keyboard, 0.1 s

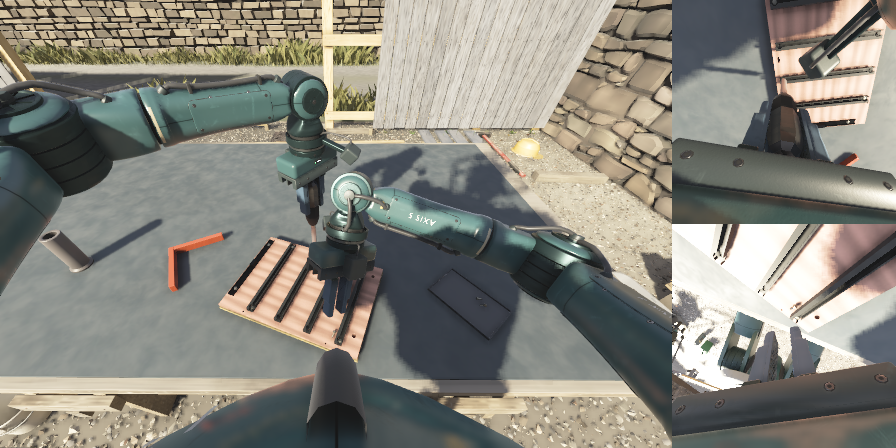R -2 416 229, -14 88 -46, 82 36 45, 16. L -50 326 413, 0 100 -1, -64 -1 -77, 30. Base. Head 0 43. Camera 510, 0 68 73, 100 0 0

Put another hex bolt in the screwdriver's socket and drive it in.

R> a2 f3 s3 i5 q5 L> x30
